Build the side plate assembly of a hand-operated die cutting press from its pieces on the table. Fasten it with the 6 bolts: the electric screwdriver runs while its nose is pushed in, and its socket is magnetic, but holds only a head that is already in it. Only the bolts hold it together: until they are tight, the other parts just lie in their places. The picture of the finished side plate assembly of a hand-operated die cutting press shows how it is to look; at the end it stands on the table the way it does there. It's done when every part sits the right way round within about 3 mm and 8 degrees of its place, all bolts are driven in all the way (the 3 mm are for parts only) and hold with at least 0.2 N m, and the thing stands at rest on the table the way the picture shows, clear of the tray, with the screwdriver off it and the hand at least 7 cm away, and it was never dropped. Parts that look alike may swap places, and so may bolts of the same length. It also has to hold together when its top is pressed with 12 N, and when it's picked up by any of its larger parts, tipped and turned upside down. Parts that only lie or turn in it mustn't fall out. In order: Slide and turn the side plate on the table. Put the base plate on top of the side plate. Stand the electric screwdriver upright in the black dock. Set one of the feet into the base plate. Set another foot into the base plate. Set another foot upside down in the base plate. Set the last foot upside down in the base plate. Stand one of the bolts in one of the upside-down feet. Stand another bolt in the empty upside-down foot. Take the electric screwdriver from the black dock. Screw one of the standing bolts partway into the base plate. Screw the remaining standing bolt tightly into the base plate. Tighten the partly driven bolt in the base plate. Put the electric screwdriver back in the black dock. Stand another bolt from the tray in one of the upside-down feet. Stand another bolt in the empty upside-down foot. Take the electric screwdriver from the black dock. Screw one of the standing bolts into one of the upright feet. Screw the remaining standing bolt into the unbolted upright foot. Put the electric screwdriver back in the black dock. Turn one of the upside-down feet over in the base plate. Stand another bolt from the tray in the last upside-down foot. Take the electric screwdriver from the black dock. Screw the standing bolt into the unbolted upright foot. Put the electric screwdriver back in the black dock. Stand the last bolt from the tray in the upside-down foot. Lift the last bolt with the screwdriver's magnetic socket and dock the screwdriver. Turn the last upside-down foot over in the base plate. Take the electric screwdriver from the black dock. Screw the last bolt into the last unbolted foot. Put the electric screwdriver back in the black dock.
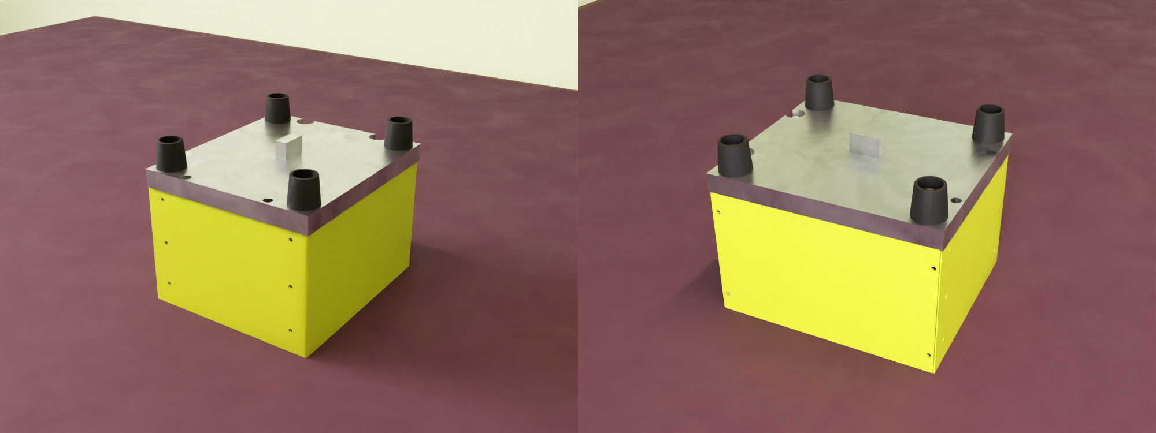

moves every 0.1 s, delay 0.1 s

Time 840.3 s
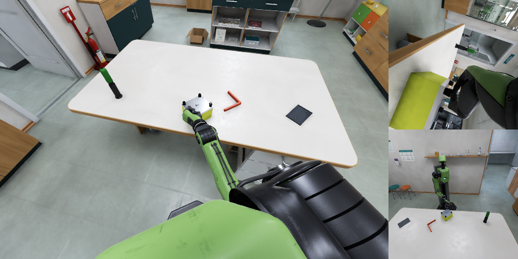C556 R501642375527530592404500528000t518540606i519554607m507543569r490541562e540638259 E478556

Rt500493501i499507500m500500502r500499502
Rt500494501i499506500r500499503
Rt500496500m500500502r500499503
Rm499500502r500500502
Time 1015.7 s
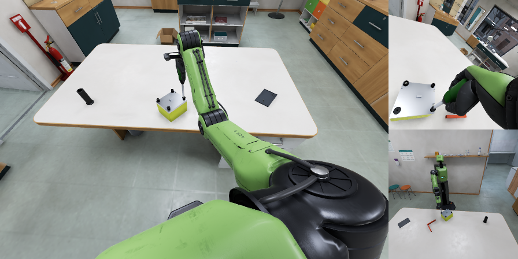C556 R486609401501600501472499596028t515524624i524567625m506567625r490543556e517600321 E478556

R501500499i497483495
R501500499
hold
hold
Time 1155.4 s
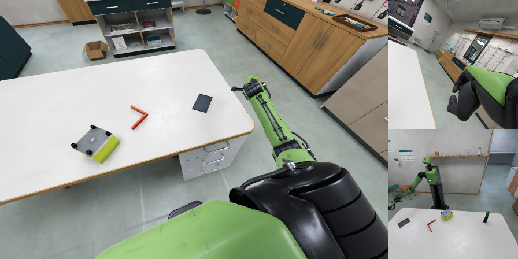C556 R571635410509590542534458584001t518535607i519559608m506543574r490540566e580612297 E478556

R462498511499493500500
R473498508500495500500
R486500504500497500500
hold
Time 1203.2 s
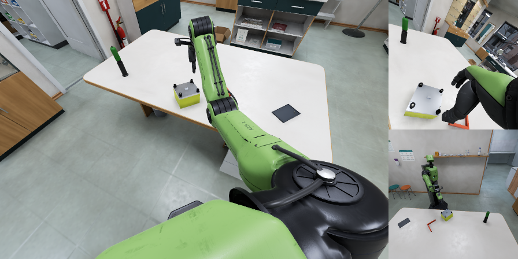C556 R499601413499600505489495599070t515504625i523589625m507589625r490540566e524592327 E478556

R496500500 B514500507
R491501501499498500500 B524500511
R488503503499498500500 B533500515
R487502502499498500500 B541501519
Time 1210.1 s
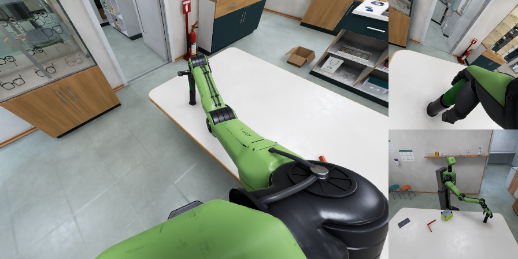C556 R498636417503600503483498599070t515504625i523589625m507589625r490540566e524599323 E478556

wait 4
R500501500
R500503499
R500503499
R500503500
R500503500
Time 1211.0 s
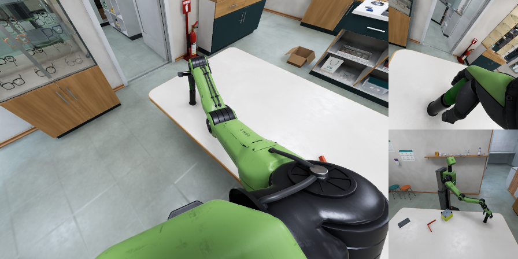C556 R498637417503600503483498599070t515504625i523589625m507589625r490540566e524600323 E478556

R500503500
R500504500
R500504500
R500500500
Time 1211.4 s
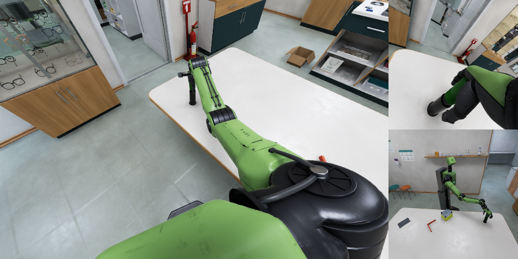C556 R498638417503600503483497599070t515504625i523589625m507589625r490540566e524600323 E478556

hold
hold
hold
hold
R500501500
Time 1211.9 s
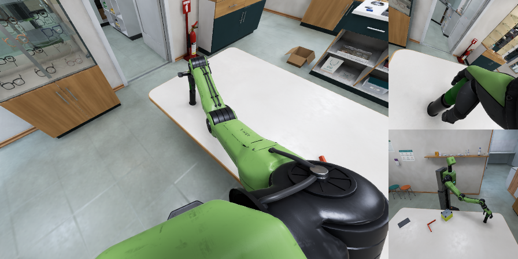C556 R498637417503600503483498599070t515504625i523589625m507589625r490540566e524599323 E478556

hold
hold
hold
R500500500
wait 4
Rt500505500i500495500m500495500
hold
Ri500495500m500495500
Rt500504500i500495500m500495500
Rt500504500i500495500m500495500
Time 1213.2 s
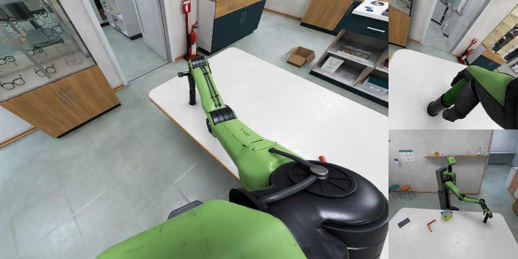C556 R498637417503600503483498599060t515509625i523583625m507584625r490540566e524599323 E478556

Rt500504500i500495500m500495500
Rt500504500i500495500m500495500
Rt500504500i500495500m500495500
Rt500504500i500495500m500495500
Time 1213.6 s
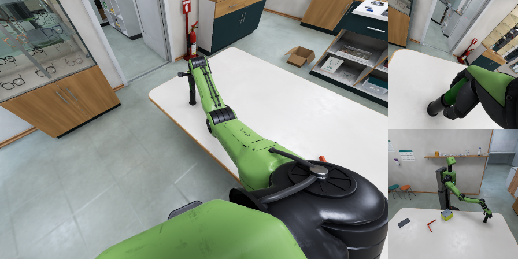C556 R498637417503600503483498599048t515514625i523577625m506577625r490540566e524599323 E478556

Rt500504500i500495500m500495500
Rt500504500i500495500m500495500
Rt500505500i500495500m500495500
Rt500505500i500495500m500495500
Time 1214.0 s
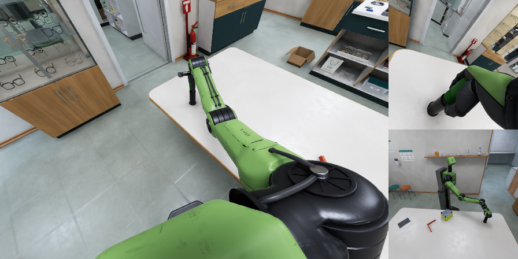C556 R498637417503600503483498599037t515519625i523571625m506571626r490540566e524599323 E478556

Rt500505500i500501500m500500499
Rt500505500i500501500
Rt500505499i500496499m500496499r500500499
Rt501516496i499489498m499489497r500500497
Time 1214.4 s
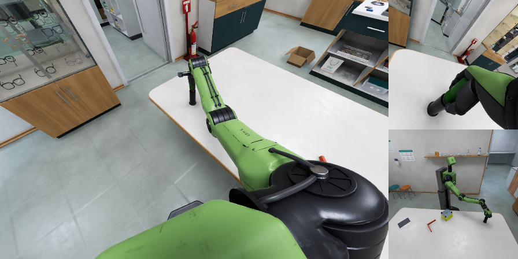C556 R498638417503600503483498599033t515523625i524571626m506571625r490540566e524599323 E478556

Rt502527491i498484496m499483495
Rt503531489i498483495m499483494r500500497
Rt503532489i498483495m500483494r500500497
Rr500500497
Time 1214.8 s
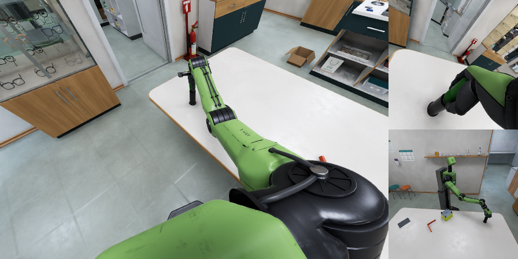C556 R498638417503600503483498599028t515525624i524568625m506568625r490540563e524599323 E478556

Rr500500497
Rr500500497
Rt503532488
R500498499r500501498
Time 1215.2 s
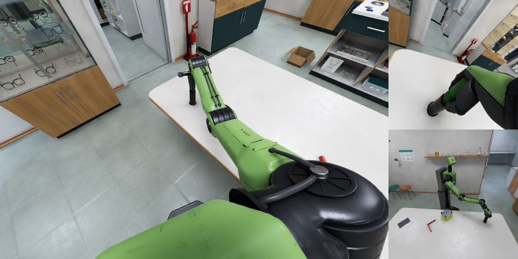C556 R498638417503600503483498599028t515524624i524568625m507568625r490540559e524599323 E478556

R499495499r500501498
R499488499m499483493
R499481499500501501500r500501499
R500472500500502501500
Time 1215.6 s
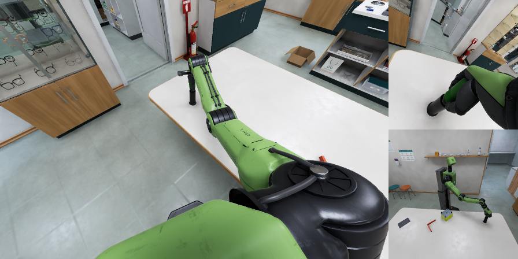C556 R498635417503600502484498599028t515525624i524568625m506568625r490541557e524599322 E478556

R501467501499502501500r500501499
R501463502499502501500r500501499
R501463501498502501500
R501464500
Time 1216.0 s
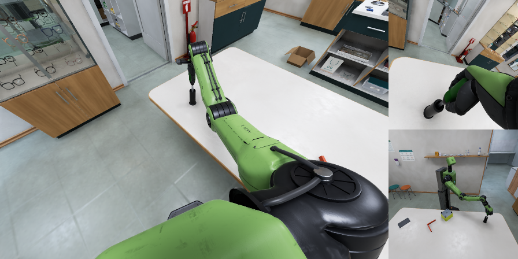C556 R498622417501600501487499599028t515525624i524568625m506568625r490543556e523595325 E478556

R501467500
R500475500
R500483500
hold
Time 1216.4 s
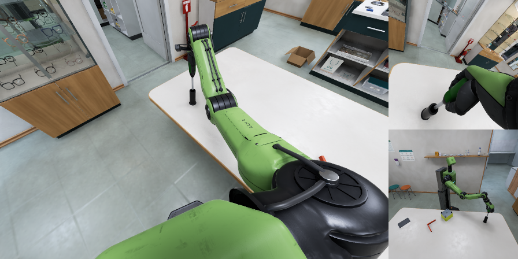C556 R498610417501600500488500599028t515525624i524568625m506568625r490543556e523589328 E478556

R500497499
hold
Ri497483494
hold
hold
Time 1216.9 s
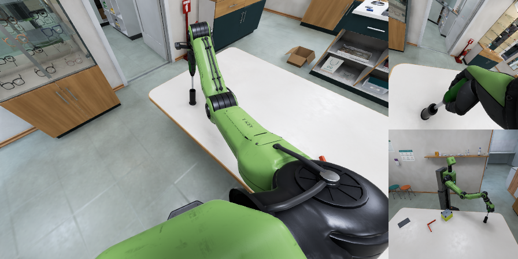C556 R498609417501600500487500599028t515525624i524568625m506568625r490543556e523588329 E478556

R500498500
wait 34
R496495498500499500500
R491491496500498500500
R482483492500495500500
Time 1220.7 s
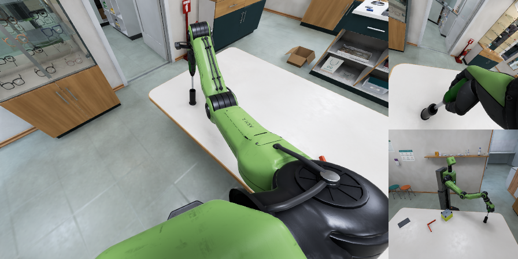C556 R498608417501600500487500599028t515525624i524568625m506568625r490543556e522588329 E478556

R475477487500493500500
R471474484500492500500
R471477482500492500500
R476481485500493500500
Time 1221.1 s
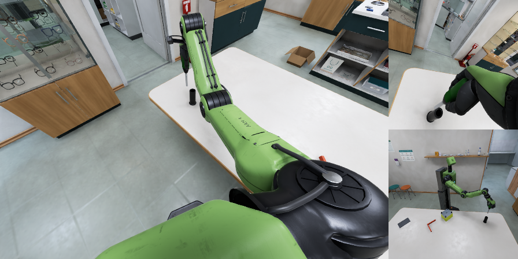C556 R489600413501600500478500598028t515525624i524568625m506568625r490543556e517586329 E478556

R483486489500495500500
R491492494
hold
hold
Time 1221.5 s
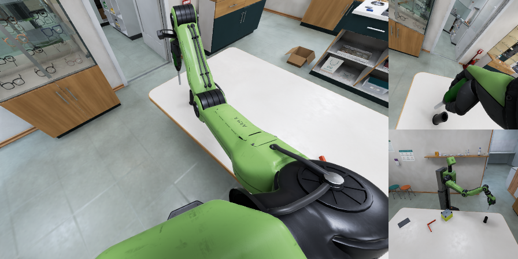C556 R481595408501600500471500596028t515525624i524568625m506568625r490543556e513584328 E478556

hold
hold
B498500499
R502498500 B491500496
R506498500500501500500t502531488 B482500491
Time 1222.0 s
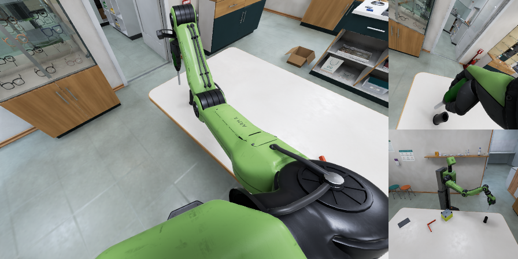C556 R481595408501600500471500596028t515525624i524568625m506568625r490543556e513584328 E478556

R511496498500502500500 B473500486
R514496497500503500500 B464501481
R514497499500503500500 B456501478
R513498500501502499500 B449501476
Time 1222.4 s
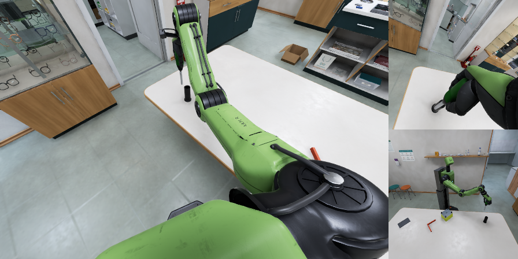C557 R484595408501600500473501596028t515524624i524567625m506568625r490543556e515585328 E478556

R509497499501501499500 B443501474
R509497499500502499500t504531489 B438502470
R509497499 B434502468
R508497499501502500500 B431502468
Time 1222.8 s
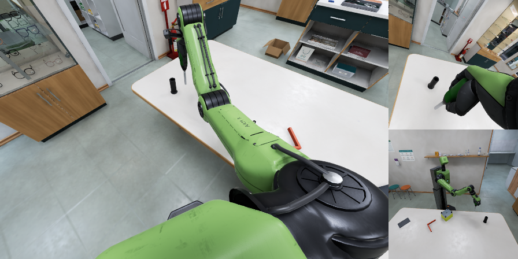C557 R489595409502600500476501597028t515524624i524567625m506568625r490543556e517585328 E478556

R504498499 B429502468
R502498499 B429502467
R501498499 B430502467
B432502468
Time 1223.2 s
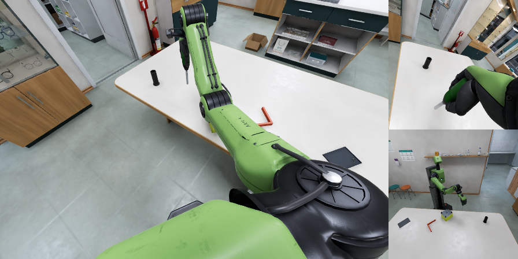C556 R491595409502600500478500597028t515524624i524567625m506567625r490543556e518586329 E478556

R499499500 B435502470
R496499499500499500500 B439502472
R493499499 B445502474
R492499499500499500500 B451502478
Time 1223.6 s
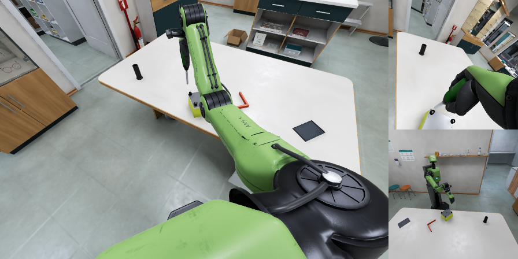C556 R490595409502600500477500597028t515524624i524567625m506567625r490543555e517586329 E478556

R490499500499498500500 B458501483
R488500500499498500500 B466501487
R487499500500498500500 B475501489
R489500501500498500500 B484501493
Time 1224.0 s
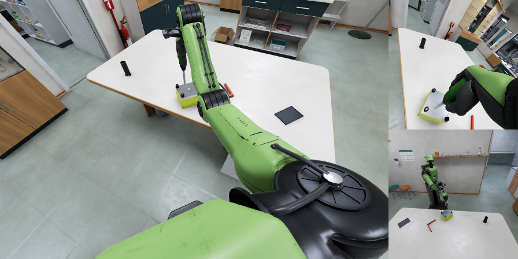C556 R487594409501600500475501597028t515524624i524567625m506567625r490543555e515585329 E478556

R489499500500498501500 B493501498
R488500500500498501500
R490500500
R495499499
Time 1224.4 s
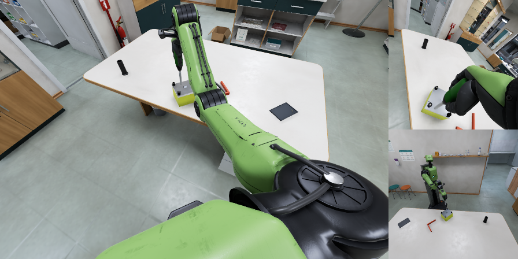C556 R482595408500600500472500596028t515524624i524567625m506567625r490543555e513584328 E478556

hold
hold
hold
hold
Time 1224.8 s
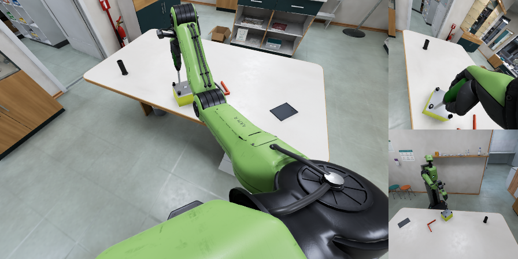C556 R481595408500600500471500596028t515524624i524567625m506567625r490543555e513584328 E478556

R499499500
hold
R500498499
R499503503
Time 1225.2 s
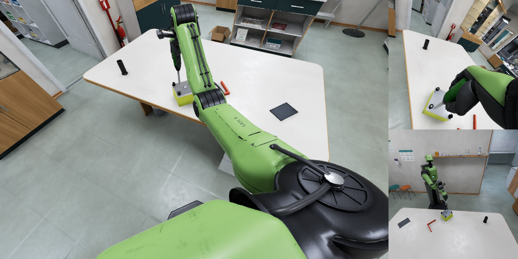C556 R481595408500600500471500596028t515524624i524567625m506567625r490543555e513584328 E478556

R497511510
R495516515
R495517516
R496512511
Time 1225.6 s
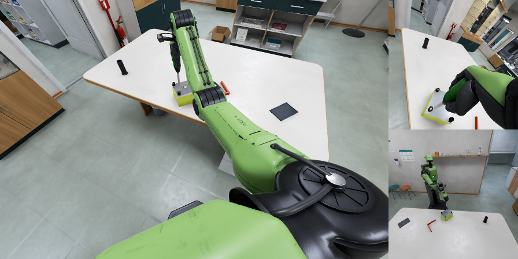C556 R480600413500600499471501596028t515524624i524567625m506567625r490543555e512583328 E478556

R498505505
hold
hold
hold
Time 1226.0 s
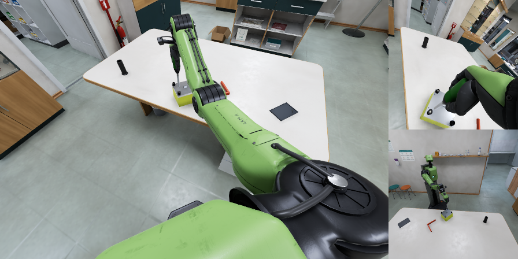C556 R479603415500600500471500596028t515524624i524567625m506567625r490543555e512581329 E478556

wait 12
R500498499
hold
hold
Rm500484494
Ri497483495
hold
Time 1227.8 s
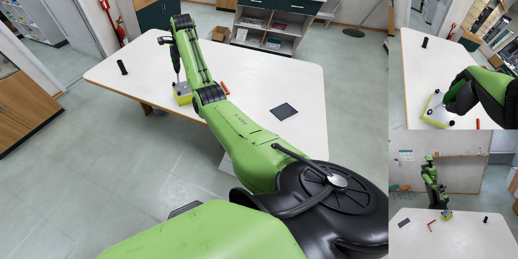C556 R479603415500600500471500596028t515524624i524567625m507567625r490543555e512581329 E478556

R500499499
R500501498
R500504497
R499507495500499500500
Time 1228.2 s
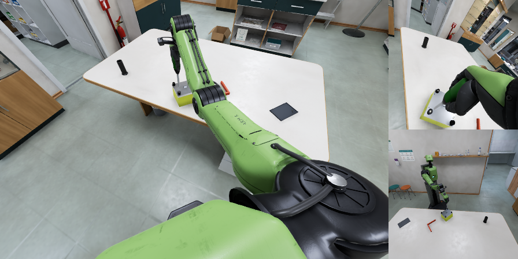C556 R479604415500600500471500596028t515524624i523568625m507568626r490543555e512582329 E478556

R498509493
R498508495500499500500
R499507497
R500504499
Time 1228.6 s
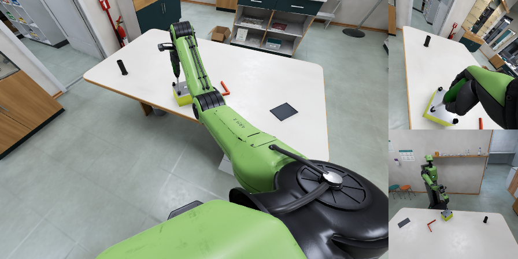C556 R478608413500600500470500595028t515524624i523568625m507567626r490543555e512586327 E478556

R501503499
Rt502532488
hold
hold
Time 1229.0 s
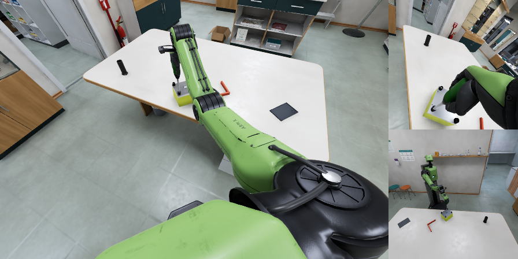C556 R478609412500600500470500595028t515524624i523568625m507568626r490543555e512587327 E478556

hold
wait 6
Rt504532488
hold
hold
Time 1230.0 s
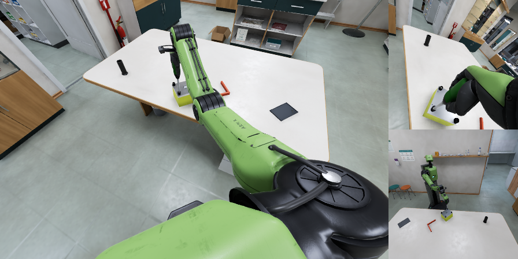C556 R479609412500600500470500595028t515524624i523568625m507568626r490543555e512587327 E478556

hold
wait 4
R499500500
R499501500
R499502500
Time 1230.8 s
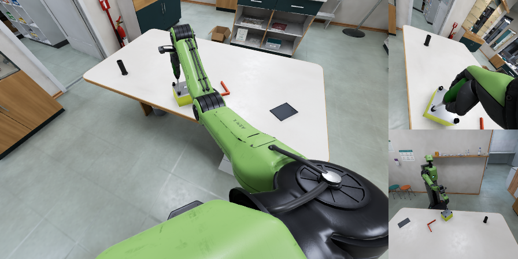C556 R478610413500600500470500595028t515524624i523568625m507568626r490543555e512587327 E478556

R499502500
R499502500
R500501500
R500502499
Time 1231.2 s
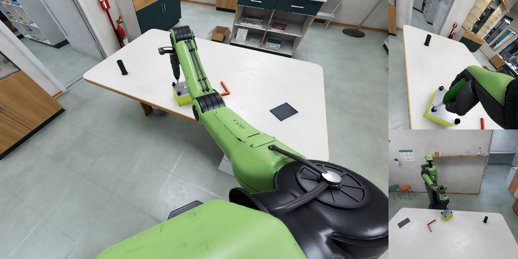C556 R478611413500600500470500595028t515524624i523568625m507568626r490543555e512587327 E478556

R500504499
R500506500
R500508500
R500508500m499484493
